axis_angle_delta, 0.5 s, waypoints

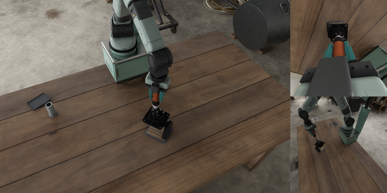R 463 -60 310, 0 0 -100, -72 -69 0, 34. Camera 1028 -410 1113, -57 29 -77, 44 90 2

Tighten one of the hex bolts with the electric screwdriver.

position: 0.0 0.0 -0.8; gripper: 0.0
